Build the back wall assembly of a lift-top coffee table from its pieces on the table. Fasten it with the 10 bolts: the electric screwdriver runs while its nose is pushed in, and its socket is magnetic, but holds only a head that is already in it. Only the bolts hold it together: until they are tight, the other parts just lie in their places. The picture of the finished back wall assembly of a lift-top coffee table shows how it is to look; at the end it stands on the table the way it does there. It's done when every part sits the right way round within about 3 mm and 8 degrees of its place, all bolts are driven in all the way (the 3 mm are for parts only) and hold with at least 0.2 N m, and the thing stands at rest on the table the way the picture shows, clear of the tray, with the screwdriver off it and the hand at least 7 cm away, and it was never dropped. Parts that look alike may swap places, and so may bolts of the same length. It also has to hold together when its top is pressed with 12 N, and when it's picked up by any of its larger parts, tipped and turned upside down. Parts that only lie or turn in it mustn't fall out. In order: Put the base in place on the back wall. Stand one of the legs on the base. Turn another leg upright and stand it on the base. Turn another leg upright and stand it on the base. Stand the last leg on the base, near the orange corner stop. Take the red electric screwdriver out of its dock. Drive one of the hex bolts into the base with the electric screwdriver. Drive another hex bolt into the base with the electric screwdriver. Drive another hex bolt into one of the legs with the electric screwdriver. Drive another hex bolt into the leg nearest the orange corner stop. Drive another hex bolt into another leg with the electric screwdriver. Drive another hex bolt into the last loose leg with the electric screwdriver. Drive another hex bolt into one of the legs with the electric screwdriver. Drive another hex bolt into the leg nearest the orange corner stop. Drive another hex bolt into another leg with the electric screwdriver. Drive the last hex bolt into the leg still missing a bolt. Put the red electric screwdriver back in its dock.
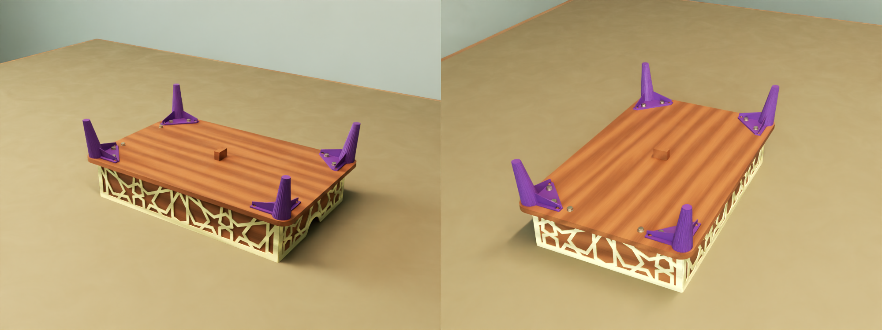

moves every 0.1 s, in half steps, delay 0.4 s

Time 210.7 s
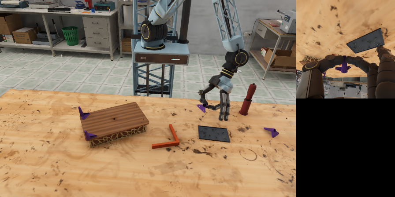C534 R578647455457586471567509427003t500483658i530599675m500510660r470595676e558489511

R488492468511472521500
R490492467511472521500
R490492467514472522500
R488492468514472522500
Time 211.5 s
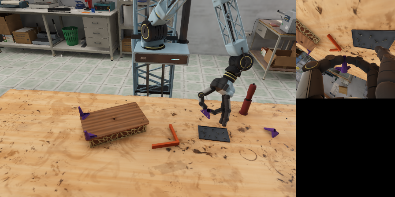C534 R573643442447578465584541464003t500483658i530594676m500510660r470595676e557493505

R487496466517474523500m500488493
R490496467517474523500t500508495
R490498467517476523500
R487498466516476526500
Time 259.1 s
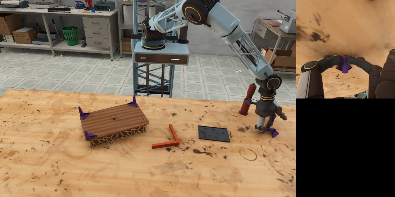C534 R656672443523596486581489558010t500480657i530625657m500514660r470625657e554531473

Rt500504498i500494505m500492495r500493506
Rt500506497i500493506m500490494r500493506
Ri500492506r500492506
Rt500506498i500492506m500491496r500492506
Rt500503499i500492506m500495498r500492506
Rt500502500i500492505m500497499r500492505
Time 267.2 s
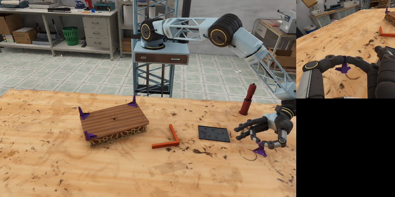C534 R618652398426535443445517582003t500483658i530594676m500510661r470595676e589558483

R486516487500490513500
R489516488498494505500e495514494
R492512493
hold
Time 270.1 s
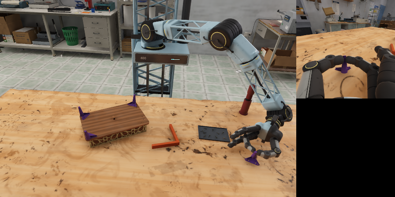C534 R612656390431517430429501571003t500483658i530594676m500509661r470595676e590563483

R489506492
R497508499
R503508505
R506508508
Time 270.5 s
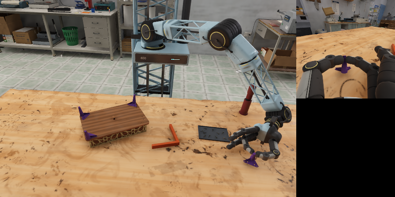C534 R609656388431518430429502571003t500483658i530594676m500509661r470595676e588563482

R506508508
R507508510
R507506510
R507506510
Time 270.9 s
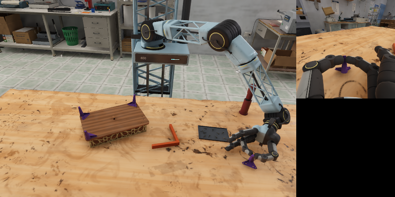C534 R608658387431518430429502571003t500483658i530594676m500509661r470595676e588564481

R507508510
R507510510
R506510508
R506510508
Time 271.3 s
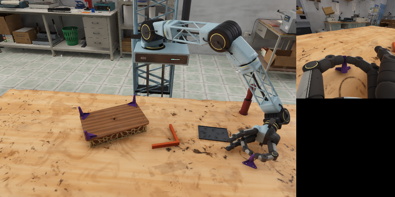C534 R610659389431518430429502571003t500483658i530594676m500509661r470595676e589565482

R505512509m500489493
R505512509t500504498i500503499m500492495r500502499
R504510507t500503499i500508497m500495497r500507497
R502508504i500512495r500511494
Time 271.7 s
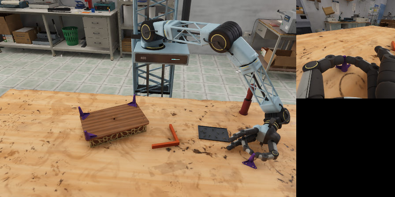C534 R612660391431518430429502570003t500483658i530594676m500509661r470595676e591566483

R501506502i500511494r500512494
Ri500508495r500509495
Ri500506496r500506496
Rr500504498
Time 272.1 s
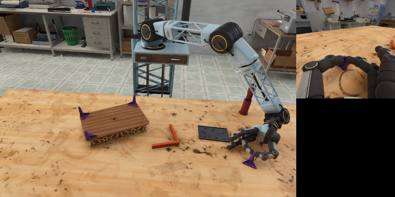C534 R613662393431517430429502571003t500483658i530597675m500510661r470597675e592567484

Ri500503498r500503498
hold
Rr500501499
Rr500501499
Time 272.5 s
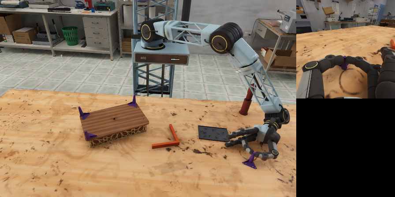C534 R613662393431517430429503571004t500483658i530609669m500510661r470609669e592567484

Rt500502499m500496498
Rt500501500m500499500r500499501
Rt500499500m500501500
hold
Rt500499500m500501500
Rt500498500m500501500
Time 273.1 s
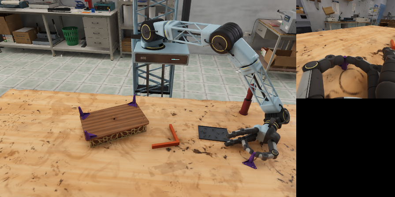C534 R613662393431517430429503571004t500483658i530612667m500510661r470612667e592567484

Rt500495500m500504500
Rt500493500i500506496m500510500r500506495
Rt500490500i500509493m500512499r500509493
Rt500489500i500510492m500513499r500511492
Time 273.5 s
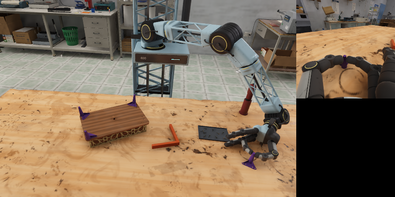C534 R613663393431518430429502571006t500482658i530612667m500511661r470611668e592568484

Rt500488501i500507494m500512499r500508494
Rt500491500i500505496m500510500r500505496
Rt500495500
Rr500501499
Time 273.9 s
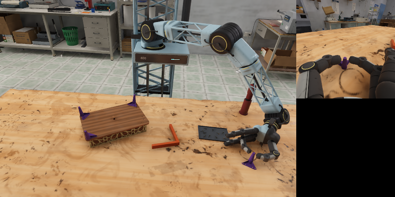C534 R613663393431518430429502571023t500474658i530618663m500521660r470617663e592568484

Rt500500499
Rt500501500
Rr500502498
hold
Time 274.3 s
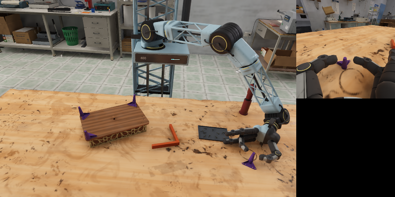C534 R613663393431518430429502571044t500465658i530624657m500532660r470624658e592568484

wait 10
R500498500t500502500m500498500r500502498
R500490500t500503500i500499501m500497499r500501499
R497476499499502498500t500505499i500494505m500494498r500497502e491482496
R493456499494504492500t500501500i500501499m500499500r500503497
R487444500489508483500t500499500
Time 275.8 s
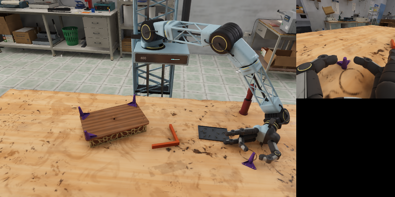C534 R613663393431518430429502571044t500466658i530624657m500532660r470623659e592568484

R479440502481516467500r500506495
R473442501472524456500r500503497e462442488
R471450501468528451500r500504496
R471460501467530450500r500502498
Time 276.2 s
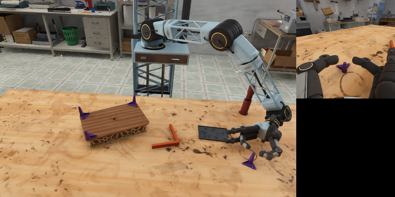C534 R612657393430518431431507572037t500469657i530622659m500529659r470619662e591564483

R473466505465532451500
R473470505466534452500
R478476505465536455500e468472487
R479478507465536455500
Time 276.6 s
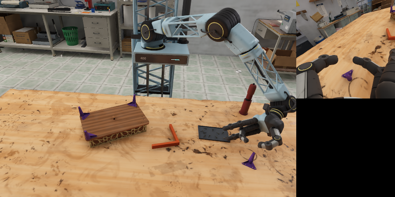C534 R607646393427527437450540576040t500467658i530625657m500530660r470624658e584552482

R478482505464538458500
R480482506464538458500
R483486507463540460500
R483486507463542460500
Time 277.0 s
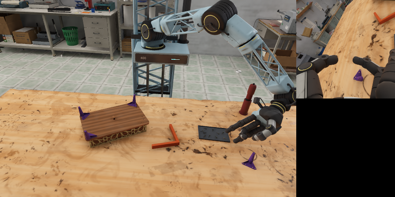C534 R602640395424538447487571569040t500467657i530625657m500530660r470625657e578544480

R486488507464544462500e474484493
R490488507464544462500
R490490507464544465500
R490490507464546465500
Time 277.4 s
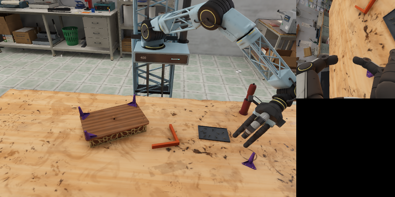C534 R598637396424548457527584546040t500467658i530625657m500530660r470625657e573538479

R493494508464546467500
R492494506465548468500e478488496
R494494505466548470500
R496494505466550470500
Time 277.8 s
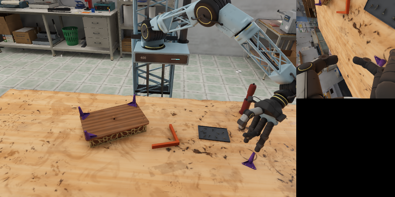C534 R596636398426557466558581510040t500467658i530625657m500530660r470625657e568534478

R499496507466550470500
R501498506467552472500
R500498504468554474500
R501498502468554474500e482490496
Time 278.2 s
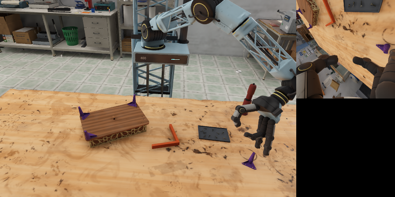C534 R595635399430566475571564469040t500467658i530625657m500530660r470625657e564532477

R504498503469554476500
R504500503469556476500
R506502503470556477500
R505502502470556477500
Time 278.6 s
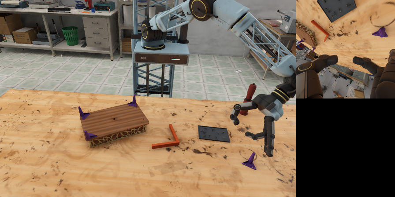C534 R595635401435575483562538431040t500467658i530625657m500530660r470625657e562529478

R505502502473558478500e486494498
R509504500474558480500
R510504497474558480500
R510504497474560480500
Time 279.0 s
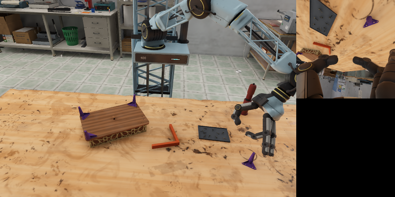C534 R597635401443582490533511406040t500467658i530625657m500530660r470625657e559527478

R510504497476560481500
R511506494479560482500e488496495
R512508494479562482500
R511508494479562482500
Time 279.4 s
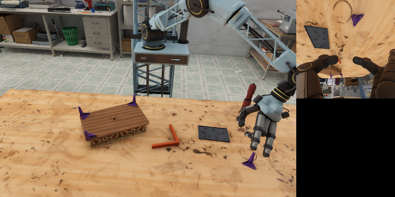C534 R599636401452588495492490401040t500467658i530625657m500530660r470625657e558525478

R512510494480562483500
R514510493483562484500
R513512491483562484500e492500497
R512512489483564484500
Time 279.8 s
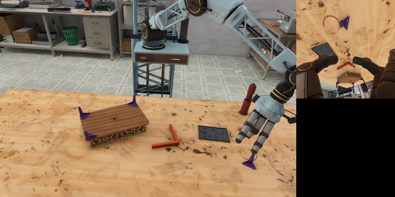C534 R601637400463593500449479417040t500467658i530625657m500530660r470625657e556524477

R514512488484564483500
R516516487487564484500
R515518485487564484500
R512520485490564485500
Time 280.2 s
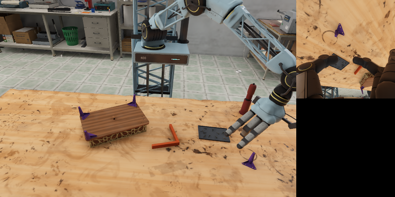C534 R605640399473596502416477451040t500467658i530625657m500530660r470625657e556524477

R512522485490564485500e492506493
R514528484492564484500
R513532482492564484500
R511534483494558485500
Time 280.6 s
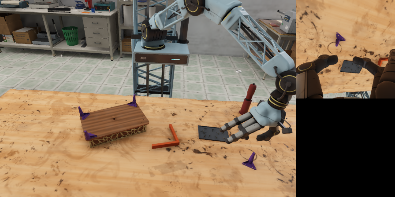C534 R608643396485599502401485496040t500467658i530625657m500530660r470625657e555524477

R507542487496542488500
R505546493499526494500
R503538496
R502524499497502499500
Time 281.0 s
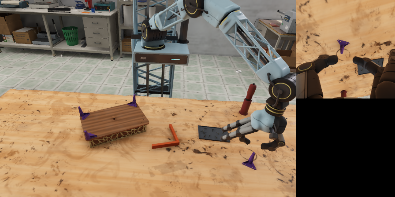C534 R611649392496600501409496542040t500467658i530625657m500530660r470625657e555526476

R497510499
hold
R500500500
hold
